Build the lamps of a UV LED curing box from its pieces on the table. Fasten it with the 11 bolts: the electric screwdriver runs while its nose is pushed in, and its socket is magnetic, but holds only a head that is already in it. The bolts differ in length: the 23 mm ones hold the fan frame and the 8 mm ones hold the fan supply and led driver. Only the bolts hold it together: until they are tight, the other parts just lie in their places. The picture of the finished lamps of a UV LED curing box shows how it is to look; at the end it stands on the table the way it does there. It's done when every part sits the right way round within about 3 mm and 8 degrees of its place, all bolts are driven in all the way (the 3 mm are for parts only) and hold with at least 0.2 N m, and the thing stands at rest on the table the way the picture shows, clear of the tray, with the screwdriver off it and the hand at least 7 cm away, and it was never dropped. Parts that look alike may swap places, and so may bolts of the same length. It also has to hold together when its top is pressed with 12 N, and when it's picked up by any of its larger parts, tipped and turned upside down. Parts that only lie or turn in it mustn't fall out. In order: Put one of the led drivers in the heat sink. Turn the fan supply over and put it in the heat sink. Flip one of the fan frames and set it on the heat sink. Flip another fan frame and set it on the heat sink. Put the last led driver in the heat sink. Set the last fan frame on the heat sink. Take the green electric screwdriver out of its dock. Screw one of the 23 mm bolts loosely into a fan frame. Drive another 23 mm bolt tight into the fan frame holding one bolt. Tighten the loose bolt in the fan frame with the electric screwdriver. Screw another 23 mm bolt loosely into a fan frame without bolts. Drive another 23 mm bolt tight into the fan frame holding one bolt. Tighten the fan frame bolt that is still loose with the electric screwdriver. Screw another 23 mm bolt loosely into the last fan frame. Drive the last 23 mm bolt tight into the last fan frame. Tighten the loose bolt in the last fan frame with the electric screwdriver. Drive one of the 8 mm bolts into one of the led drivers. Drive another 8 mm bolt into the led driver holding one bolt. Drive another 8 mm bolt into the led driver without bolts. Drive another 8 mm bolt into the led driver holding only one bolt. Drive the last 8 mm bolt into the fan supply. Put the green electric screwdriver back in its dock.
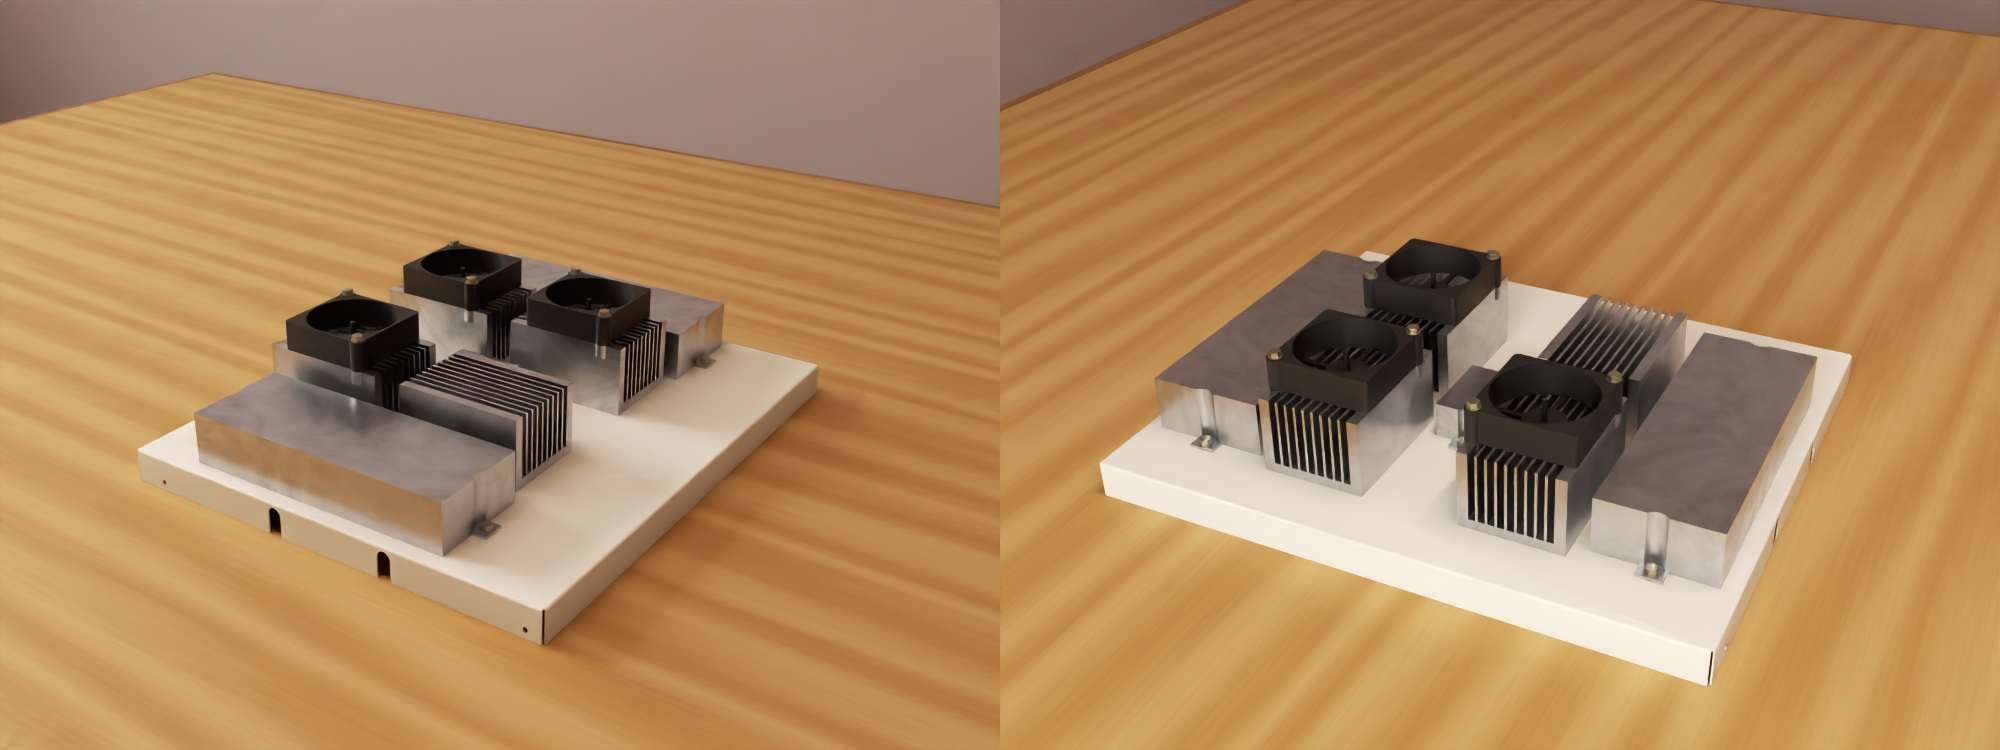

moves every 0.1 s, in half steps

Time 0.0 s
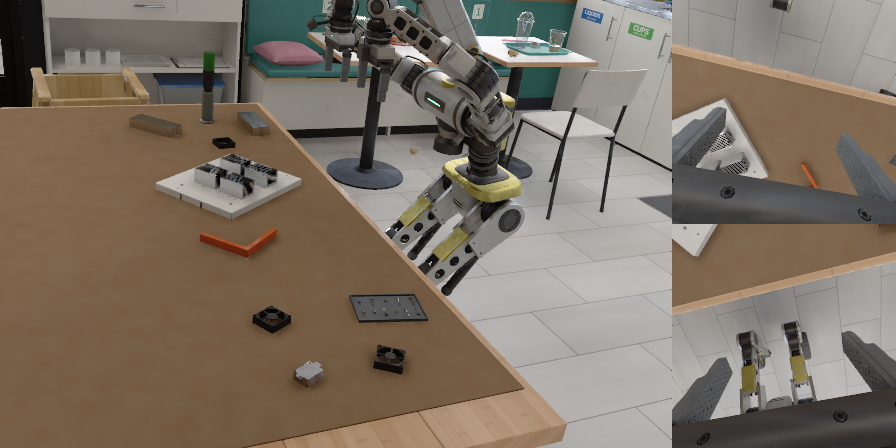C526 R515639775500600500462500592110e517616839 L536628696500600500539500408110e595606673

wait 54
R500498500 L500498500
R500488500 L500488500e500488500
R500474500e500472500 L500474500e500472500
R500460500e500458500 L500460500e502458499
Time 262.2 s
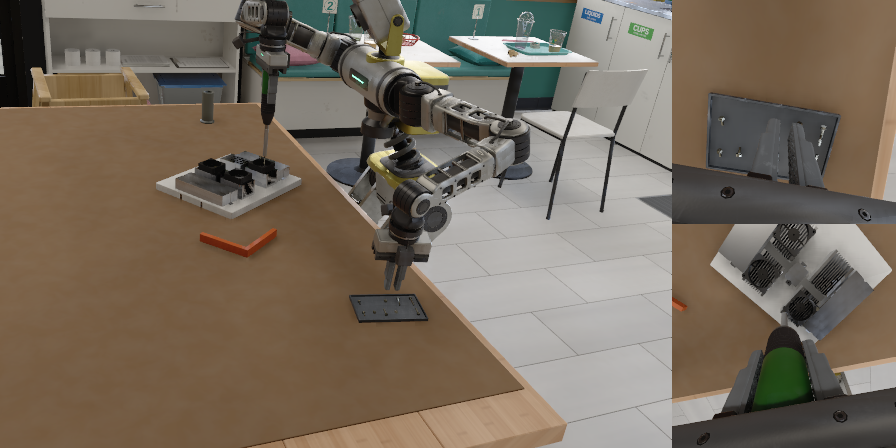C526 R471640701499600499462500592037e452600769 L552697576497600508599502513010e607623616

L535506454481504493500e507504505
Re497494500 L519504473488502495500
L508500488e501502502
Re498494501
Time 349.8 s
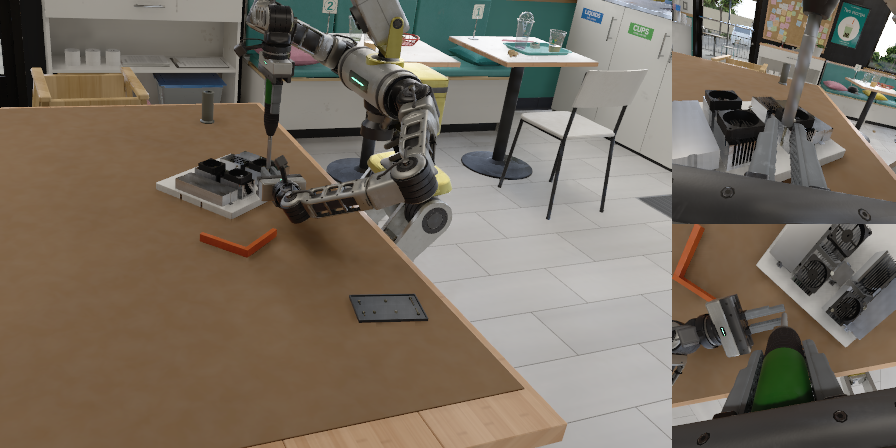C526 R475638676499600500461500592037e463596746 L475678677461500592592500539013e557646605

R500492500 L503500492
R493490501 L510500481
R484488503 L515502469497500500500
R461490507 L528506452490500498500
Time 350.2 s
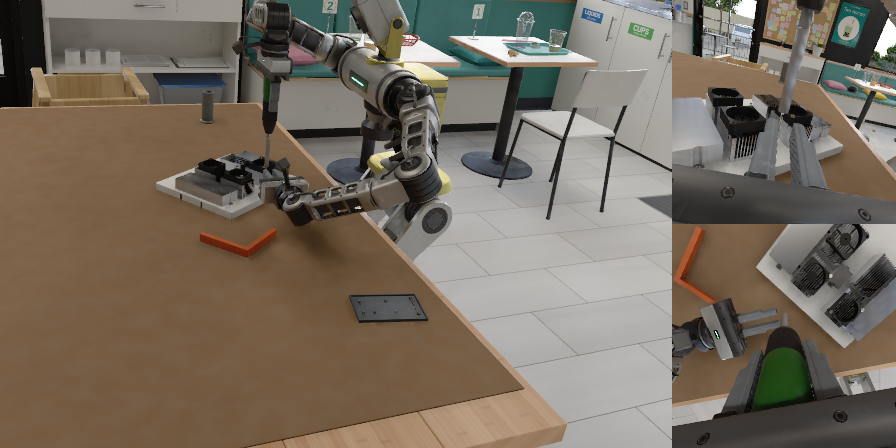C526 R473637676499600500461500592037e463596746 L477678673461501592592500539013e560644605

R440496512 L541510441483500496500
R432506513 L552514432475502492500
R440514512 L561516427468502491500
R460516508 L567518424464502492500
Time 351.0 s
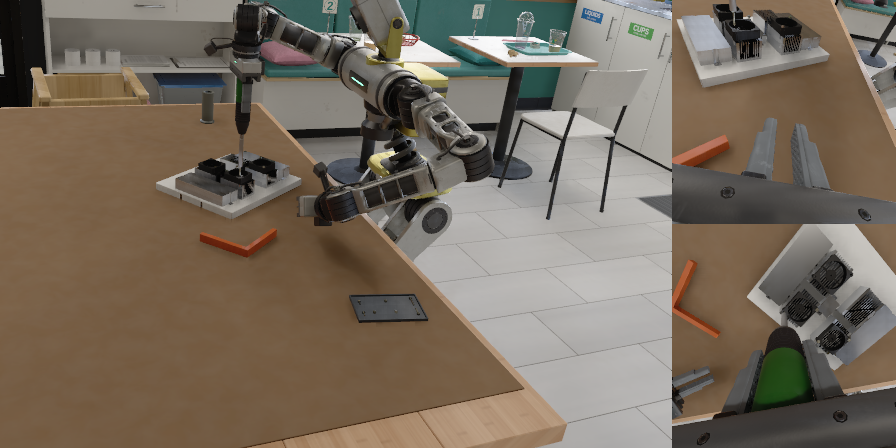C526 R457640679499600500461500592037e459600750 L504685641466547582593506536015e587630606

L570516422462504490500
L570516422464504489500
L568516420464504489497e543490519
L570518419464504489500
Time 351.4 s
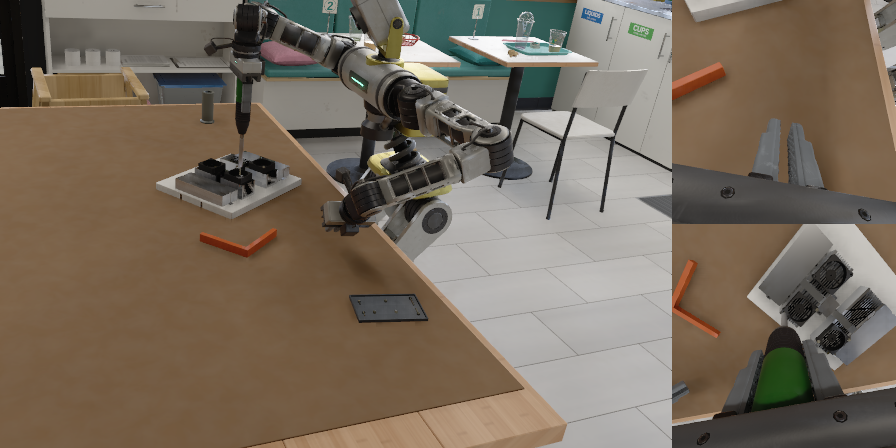C526 R457640679499600500462500592037e459600750 L519689623473570566595508531009e598626611

L570518419464504489500
L569516417464504489500
L569516417464506489500e527494516
L570514416464506486500
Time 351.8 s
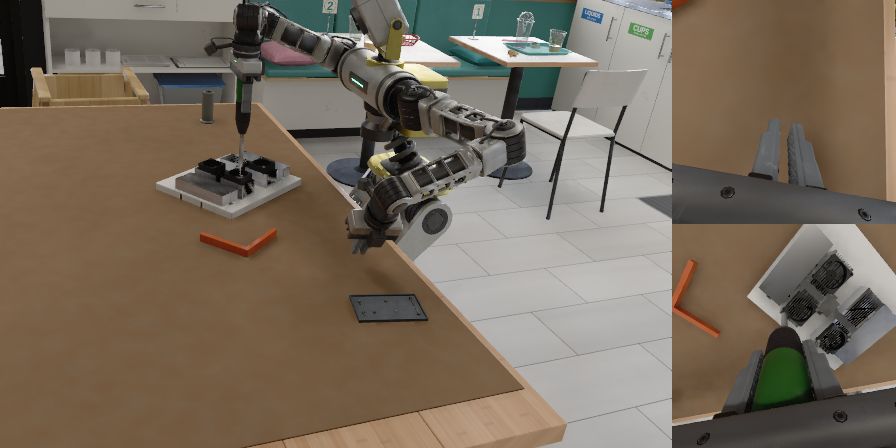C526 R457640679499600500461500592037e459600750 L535693605481588545596507526009e605623615

L570514416464504486500
R500498500 L571514417464506486500
L571514417465506487500
L567514419465504487500e517494514
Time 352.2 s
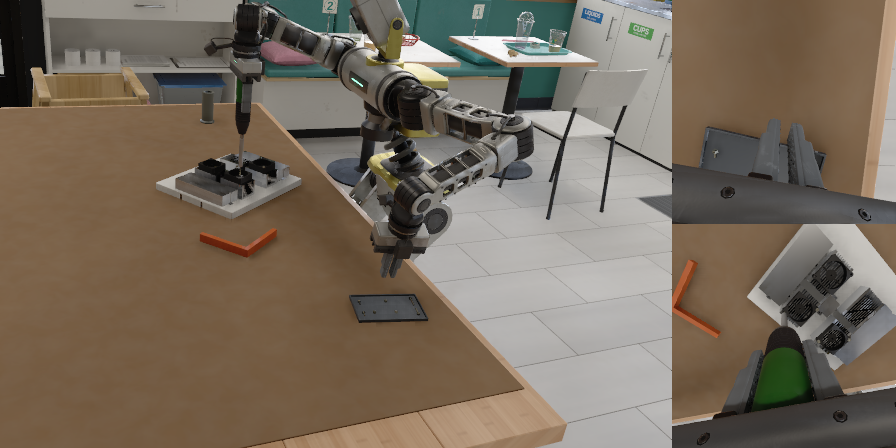C526 R457640679499600500462500592037e459600750 L551696586492598520598504521009e609621618

L564512424468504488500
L548508443475504490500
L531504463483504493500
L513500481490502498500
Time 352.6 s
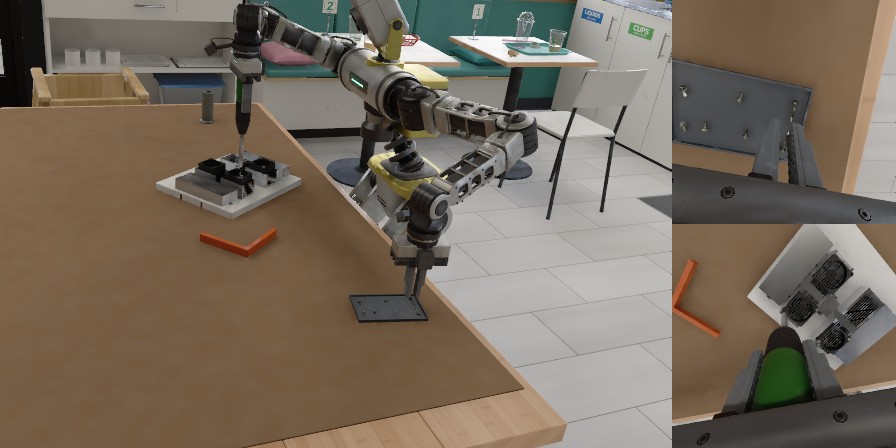C526 R457640679499600500461500592037e459600750 L562698573500600502598500517009e611620620

L503500495
hold
hold
L500500500
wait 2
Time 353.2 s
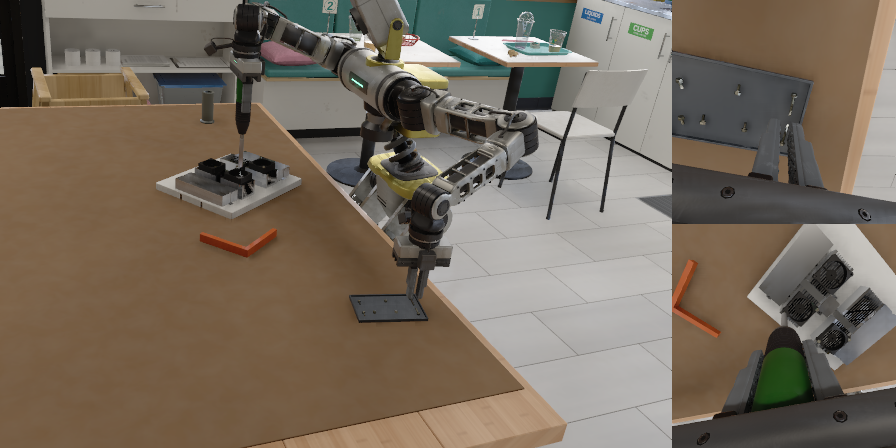C526 R457640679499600500461500592037e459600750 L562698572500600500598500517009e611620620

hold
hold
hold
hold
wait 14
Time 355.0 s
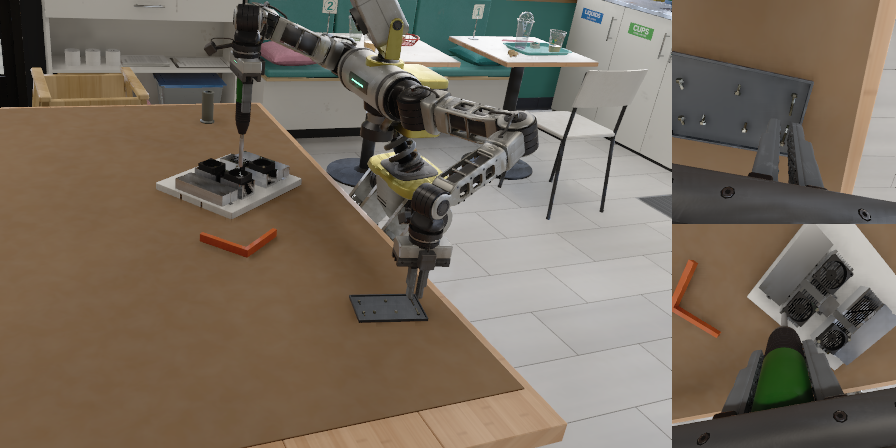C526 R457640679499600500461500592037e459600750 L562698573500600500598500517009e611620620

hold
hold
hold
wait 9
L501502502
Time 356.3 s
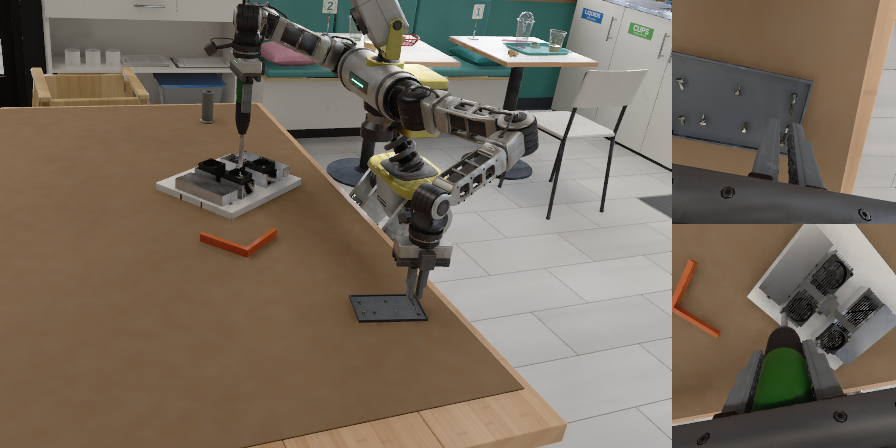C526 R457640679499600500461500592037e459600750 L562698573500600500598500517009e611620620

R500500500 L500504506
R500504500 L501508510
R500508500 L499514514
R501510502 L497516515
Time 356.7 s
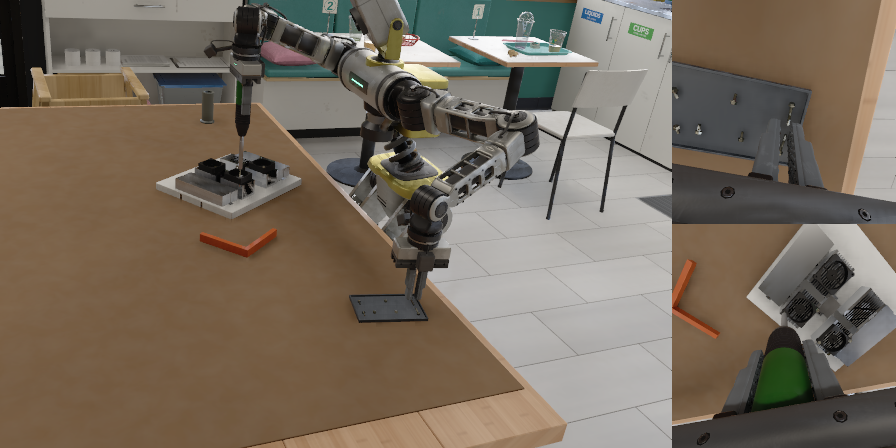C526 R457642679499600500461500592037e459601750 L562700575500600500598500517009e611619620

R501508502 L499518514
R502506499 L501518510
R500504500 L500514503
R500504500 L500512500
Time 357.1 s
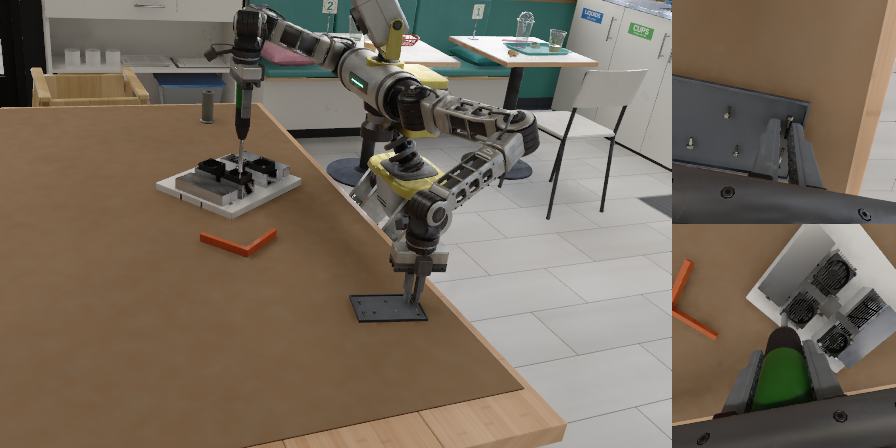C526 R457644679499600500461500592037e458602751 L562704576500600500598500517009e611619620

L500508500
R499498498 L500504500
Re500492500 L500502500
R502498499 Le502506499
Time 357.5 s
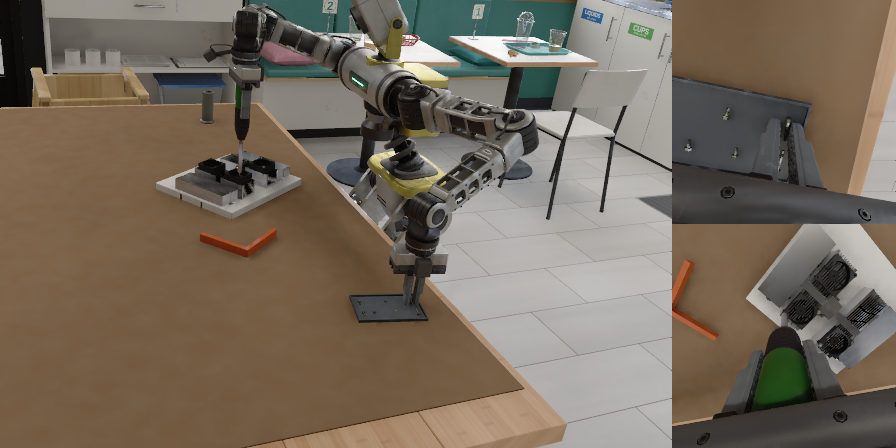C526 R457644679499600500461500592037e458601750 L562704577500600500598500517009e611619619

R503498500
R503498500
R501496502
R500496503
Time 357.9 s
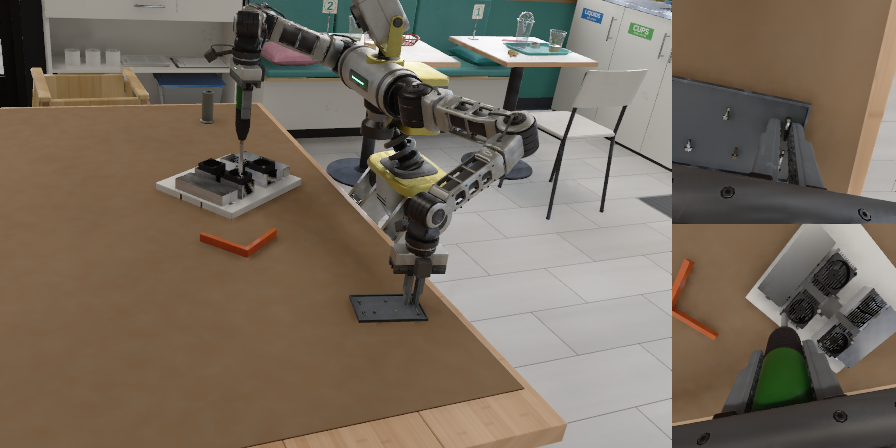C526 R458644679499600500461500592037e458601751 L562704576500600500598500517010e611620620

hold
hold
R502498499
hold
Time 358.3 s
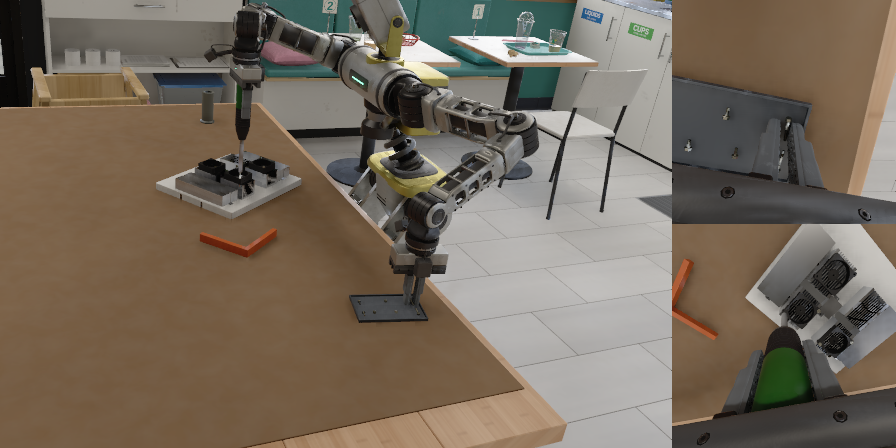C526 R458644680499600500461500592037e458601751 L562704576500600500598500517010e611620620

hold
hold
hold
hold
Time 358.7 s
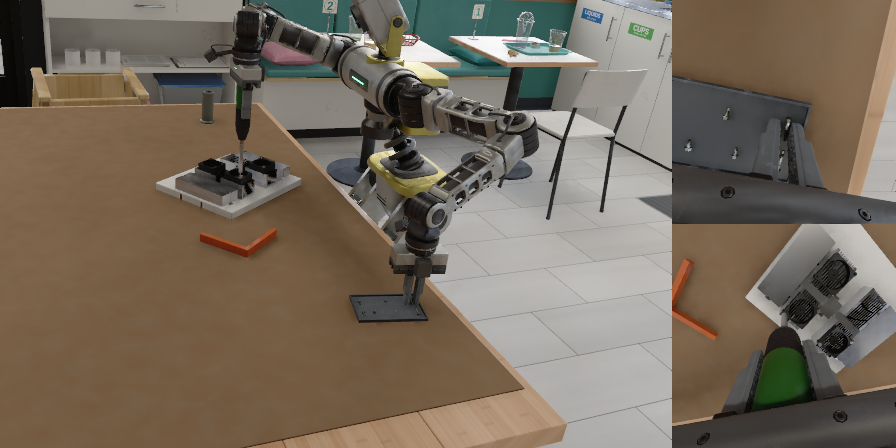C526 R458644680499600500461500592037e458601751 L562704576500600500598500517010e611620620

hold
hold
hold
hold
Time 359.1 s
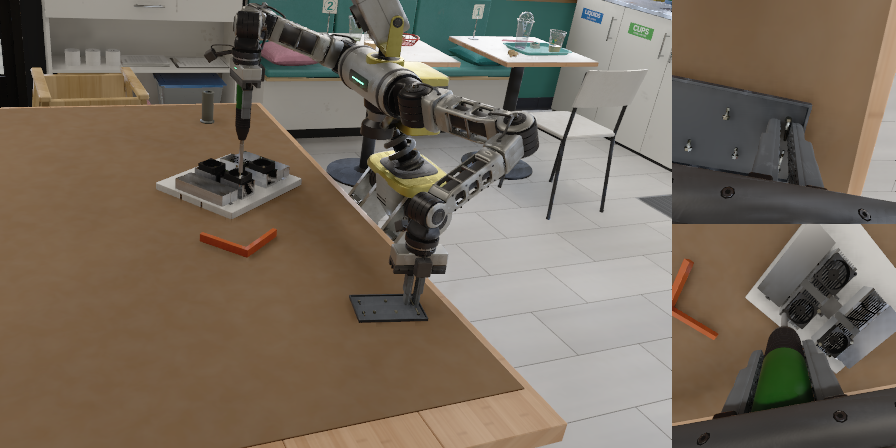C526 R458644680499600500461500592037e458601751 L562704576500600500598500517010e611620620

hold
hold
hold
hold
